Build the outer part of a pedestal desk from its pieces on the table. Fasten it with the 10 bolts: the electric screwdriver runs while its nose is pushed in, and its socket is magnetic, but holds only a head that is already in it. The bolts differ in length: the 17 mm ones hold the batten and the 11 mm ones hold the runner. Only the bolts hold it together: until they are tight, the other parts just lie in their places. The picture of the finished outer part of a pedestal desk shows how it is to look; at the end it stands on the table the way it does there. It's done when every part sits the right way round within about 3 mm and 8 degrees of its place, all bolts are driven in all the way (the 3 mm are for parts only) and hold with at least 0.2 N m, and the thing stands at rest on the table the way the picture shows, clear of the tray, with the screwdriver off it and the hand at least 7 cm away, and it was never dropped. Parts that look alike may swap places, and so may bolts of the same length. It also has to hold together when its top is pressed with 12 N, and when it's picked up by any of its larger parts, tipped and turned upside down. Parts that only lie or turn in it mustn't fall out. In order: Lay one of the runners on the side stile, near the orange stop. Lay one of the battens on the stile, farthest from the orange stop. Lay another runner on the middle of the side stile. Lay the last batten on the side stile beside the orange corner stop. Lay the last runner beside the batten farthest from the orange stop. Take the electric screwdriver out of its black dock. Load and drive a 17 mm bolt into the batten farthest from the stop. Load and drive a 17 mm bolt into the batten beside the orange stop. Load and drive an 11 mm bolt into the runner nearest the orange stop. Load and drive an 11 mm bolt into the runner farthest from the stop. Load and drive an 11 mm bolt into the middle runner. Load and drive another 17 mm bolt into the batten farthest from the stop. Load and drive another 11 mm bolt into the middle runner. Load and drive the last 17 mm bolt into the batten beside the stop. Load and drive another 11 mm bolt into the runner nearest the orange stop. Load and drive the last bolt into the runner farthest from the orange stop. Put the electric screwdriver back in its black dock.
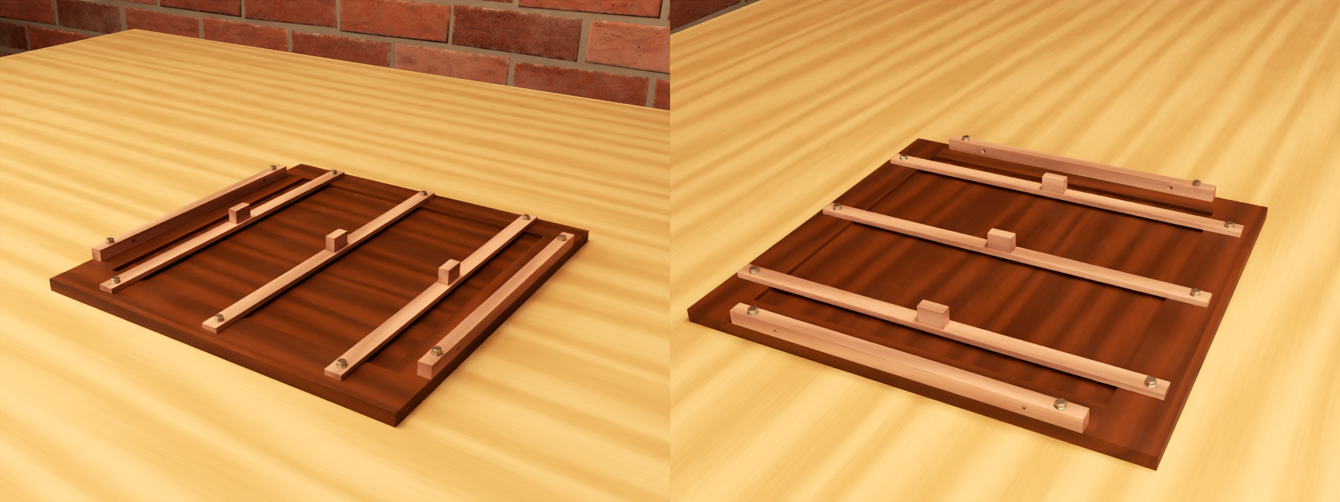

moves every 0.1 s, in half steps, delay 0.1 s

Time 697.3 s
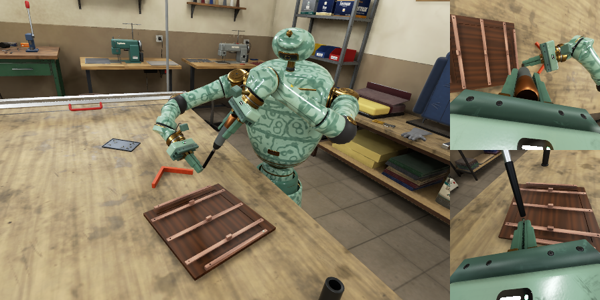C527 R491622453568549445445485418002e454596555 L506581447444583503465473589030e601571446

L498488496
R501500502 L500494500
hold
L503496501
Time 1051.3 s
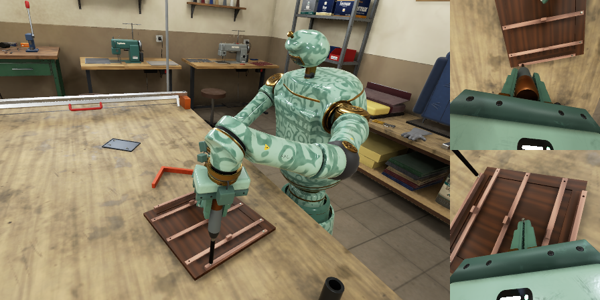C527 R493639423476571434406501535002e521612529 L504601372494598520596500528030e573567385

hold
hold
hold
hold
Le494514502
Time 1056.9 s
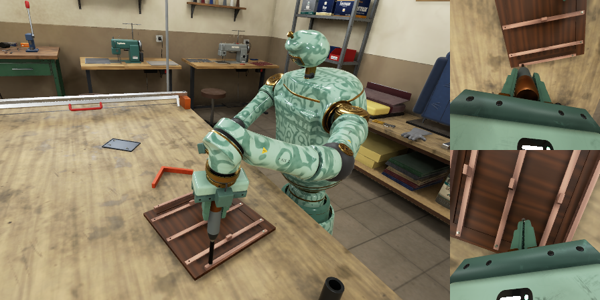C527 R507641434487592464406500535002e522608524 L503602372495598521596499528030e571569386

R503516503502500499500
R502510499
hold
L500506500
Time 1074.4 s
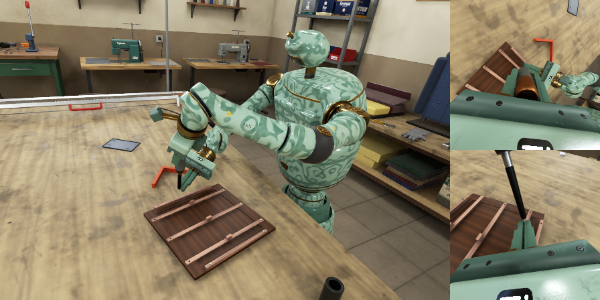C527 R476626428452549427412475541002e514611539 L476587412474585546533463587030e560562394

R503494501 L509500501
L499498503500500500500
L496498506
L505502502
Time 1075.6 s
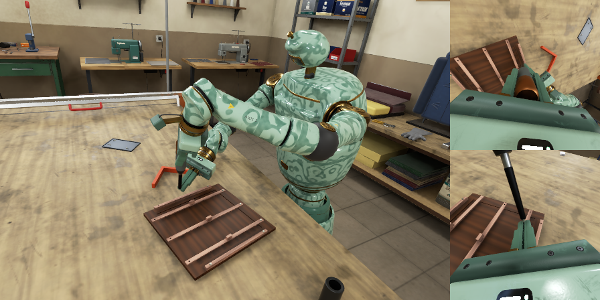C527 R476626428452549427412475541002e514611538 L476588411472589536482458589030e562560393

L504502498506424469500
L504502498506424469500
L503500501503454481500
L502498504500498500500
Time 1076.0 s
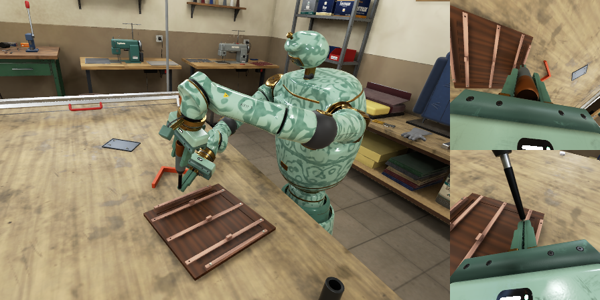C527 R476626428452549428413475541002e514612538 L477588410477594526430466563030e560553395

L501500502499516507500
hold
hold
hold
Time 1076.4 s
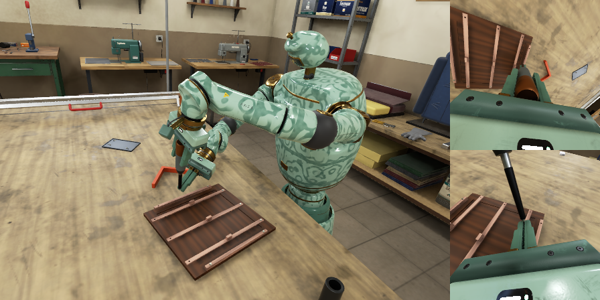C527 R476626428452549428412475541002e514612538 L477588410476593527434464566030e560553395

L501500502
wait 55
L501494502
L501488497
L499486494
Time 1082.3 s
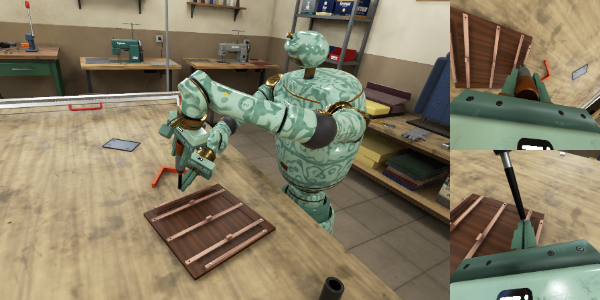C527 R476626428452549427412475541002e514612538 L477587410477594527434465566030e560553395

L499484487501502502500
L499484487
L498488490
R501500502
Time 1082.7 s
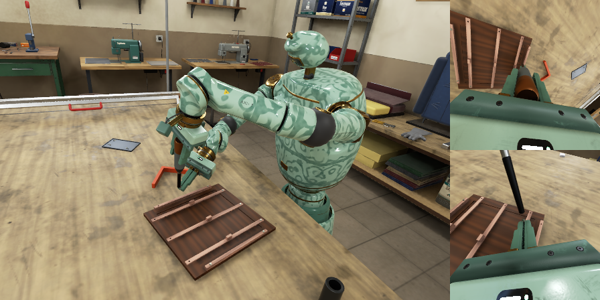C527 R476626428452548427412475541002e514612538 L476585407476593527435464567030e560552396

L500496500
hold
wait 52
L503500507
L506504515
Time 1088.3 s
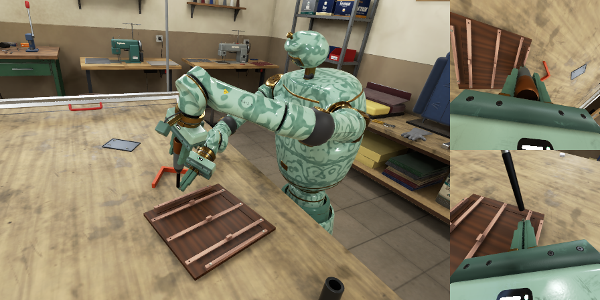C527 R476626428452549427412475541002e514612538 L476585407476593527435464567030e559552397

L507504517
L507502512
L506502508
L502504504
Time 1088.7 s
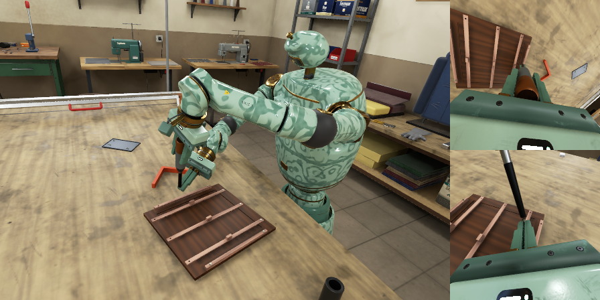C527 R476626428452549427412475541002e514612538 L477586410476593527435464567030e560553395

L497504503
L493500505
L502500504
L510500498
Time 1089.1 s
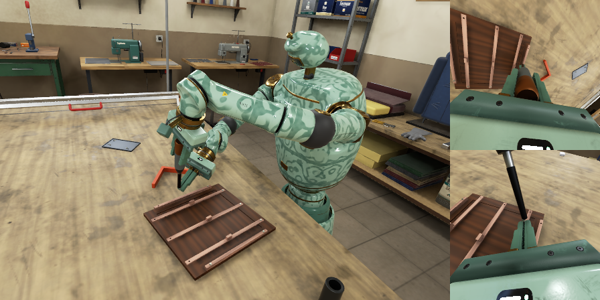C527 R476626428452549427412475541002e514612538 L476587411477593527435464567030e560553396

L506498499
L495496504
L498498505
L509500501
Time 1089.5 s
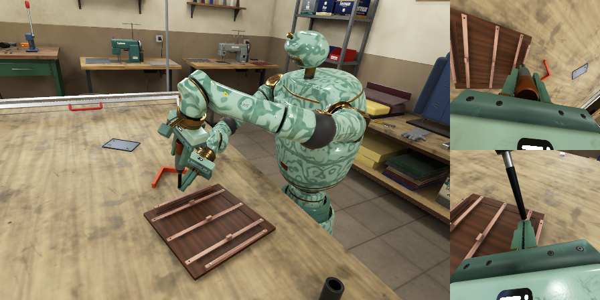C527 R476626428452549427412475541002e514612538 L476587411477593527435464567030e560553396

L509498501
L498496505
R501496502 L498498505
L506500499
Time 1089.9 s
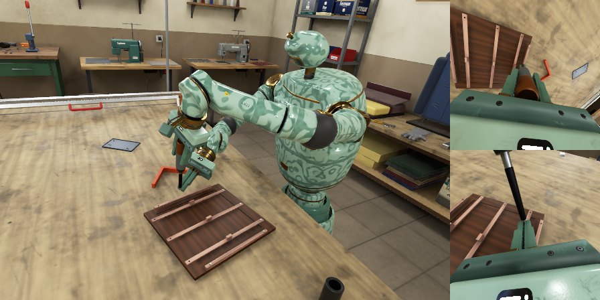C527 R476626428452549427413475542002e514612538 L477587411477594527435465567030e560553395

L506500499
L496498506
L495500509497520508500
L500500504498544520500
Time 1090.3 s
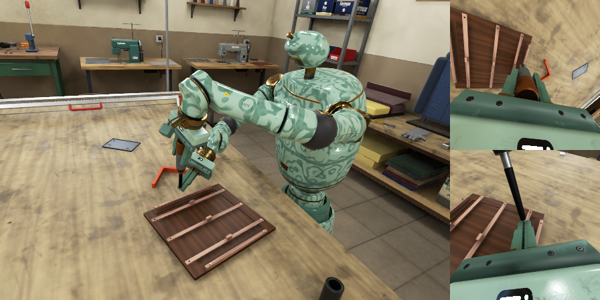C527 R476626428452549428413475542002e514612539 L477587411477593527437464569030e560553395

L503500501496562528500
L498500505495572530500
L497500508494574533500
L501498506495574535500e501522497
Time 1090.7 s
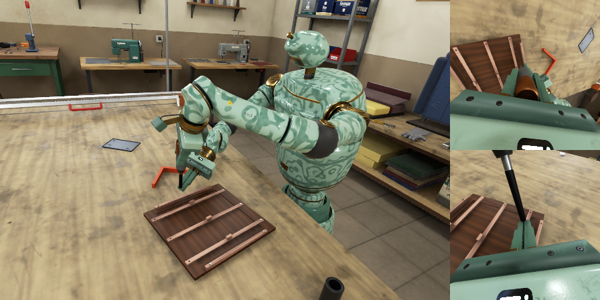C527 R476626428452549427413475542001e514612538 L476587412473589537484458590030e561558393

L502496506495576535500
L502496506494572533500
R501500502500500500500 L498500505496538517500
R500498500 L498500501502494499500
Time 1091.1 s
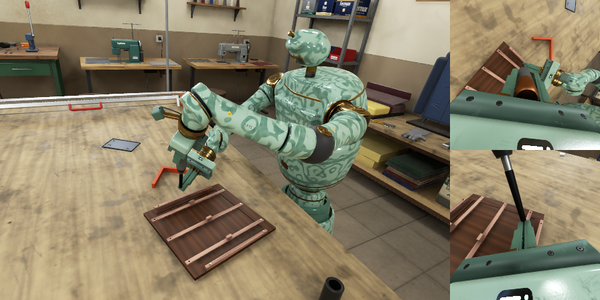C527 R476626428452549427413475542002e515611539 L477587412475584547540465584030e560563394

L503496501502482495500
L503496501
L499498503500498500500
hold
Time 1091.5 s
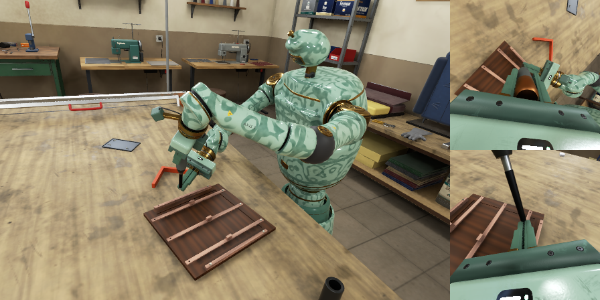C527 R476626428452549427413475542002e514611538 L477587412474585546533463587030e561563394

L501498502
hold
hold
hold
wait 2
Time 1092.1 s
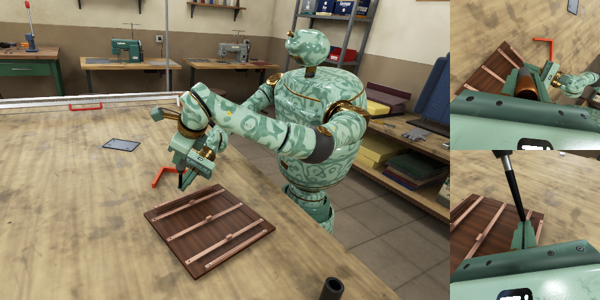C527 R476626428452549427413475542002e514611538 L477587412474585546533463587030e561562394

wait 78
R502498499500500500514
R502498499500500500510
hold
hold
R502498506 L502492499
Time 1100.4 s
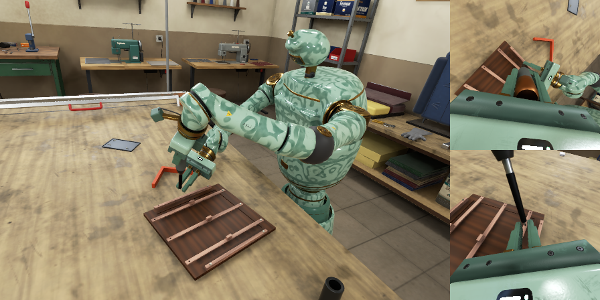C527 R476626427452549428413475542012e514610538 L477587412474585546533463587030e561563394

R505496513 L503484497
R514494518501500497488 L501482487496498500500
R535496520504498490500 L495488467486496497500
R550506509507496480500e504510500 L487504449476496495500
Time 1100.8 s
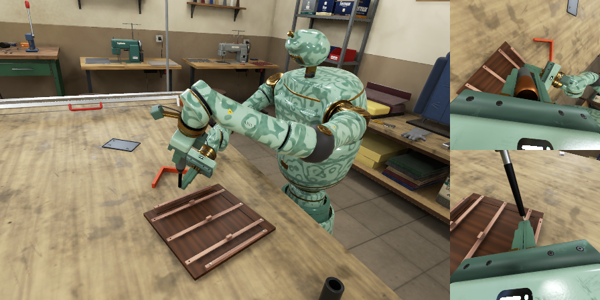C527 R477625430452550428412476541000e514611540 L477585411474586545532464588030e560561394

R558522482511494469500 L481524441467494494500
R555534461514494466500 L480542439462492492500
R542540460513496470500 L483546449466492493500
R528542473511496476500 L489540463472494495500
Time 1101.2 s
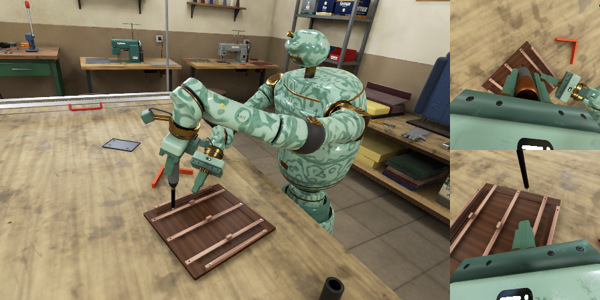C527 R488630427466563430408491537000e516611536 L473591399477594523527483595030e555559399

R514538487506498484500 L492532477481496495500
R507530497 L497524488488498497500
R506522499501500497500 L498518496
R503512501 L499510498
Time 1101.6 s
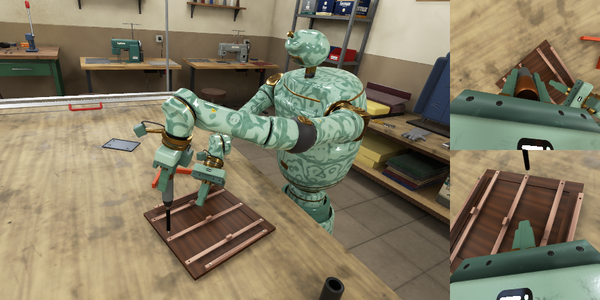C527 R492638423475571434406500535000e519610530 L470599393480598508523497597030e552561402

R503504501
R501500502
hold
L503496501
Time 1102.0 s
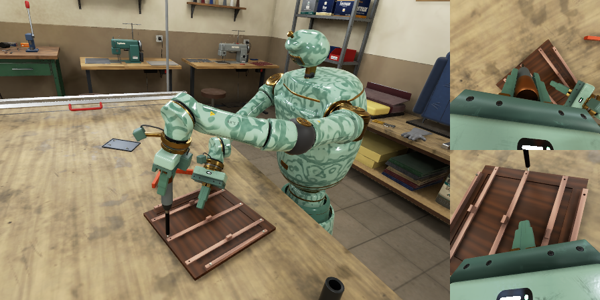C527 R493640423476571434406501535000e519610530 L470601393480598507523498597030e552561402

L503496501
hold
hold
hold
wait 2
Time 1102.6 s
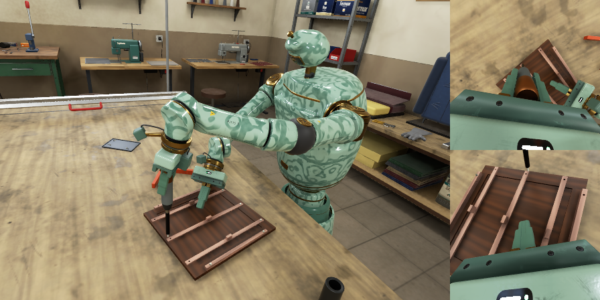C527 R492640423476571434406501535000e519610530 L470600393480598507523498597030e552561402

hold
hold
hold
hold
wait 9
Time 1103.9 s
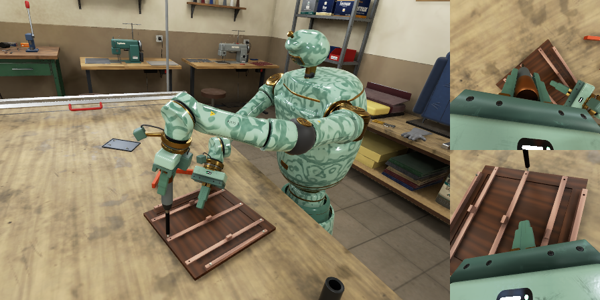C527 R492640423476571434406501535000e519610530 L470600393480598507523498597030e552561402

hold
hold
hold
hold
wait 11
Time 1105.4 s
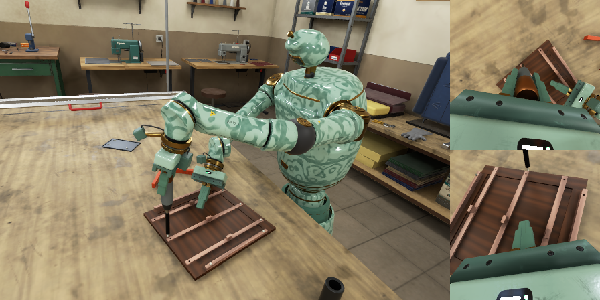C527 R492640423476571434406501535000e519610530 L470600393480598507523498597030e552561402

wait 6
L504498500
L506500499
L508500499
L507500501
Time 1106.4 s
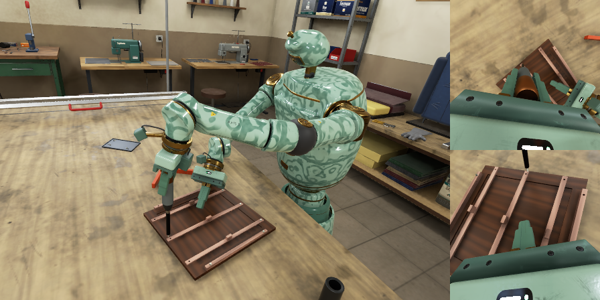C527 R492640423476571434406501535000e519610530 L471601393480598507523498597030e552562401

L505498502
L504498500
hold
L503500501
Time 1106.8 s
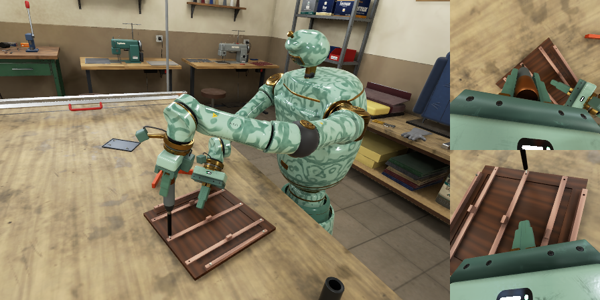C527 R492640423476571434406501535000e519610530 L472601392480598507523498597030e554562400

L503500501
hold
L503500501
L501502502
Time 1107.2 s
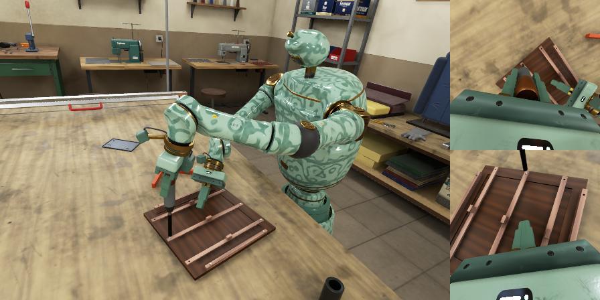C527 R492640423476571434406501535000e519610530 L472602392480598507523498597030e554563400

L500502500
L502500499
L503500501
L501500502
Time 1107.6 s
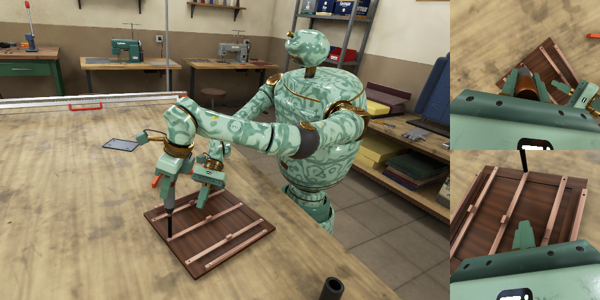C527 R492640423476571434406501535000e519610530 L472603392480598507523498597030e554563400

L501500502
hold
L502496499
hold
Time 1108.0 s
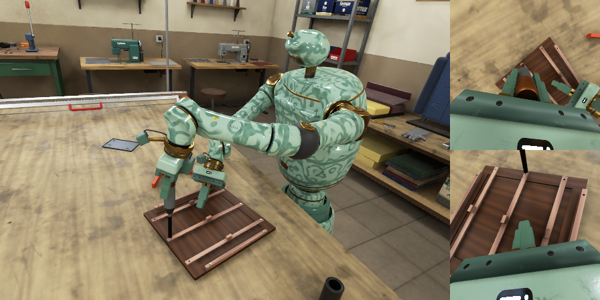C527 R493640423476571434406501535000e519610530 L472603393480598507523498597030e554563400

hold
hold
hold
hold
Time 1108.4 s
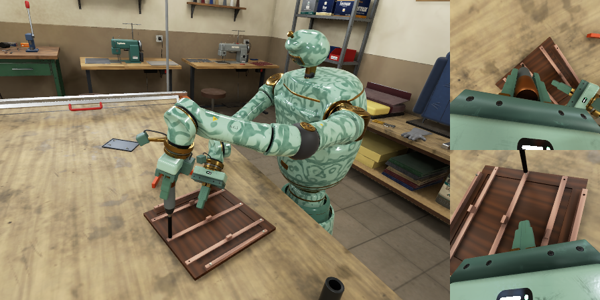C527 R492640423476571434406501535000e519610530 L472603392480598507523498597030e554563400

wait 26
L499498503
L496500506
L498502505
L503502501
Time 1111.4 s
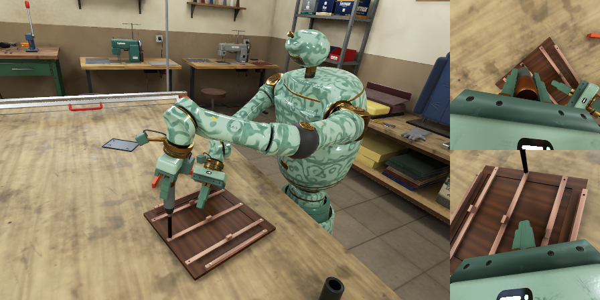C527 R493640423476571434406501535000e519610530 L472603393481598507523498597030e553563401

L506500498
L507502495
L507502497
L506500498
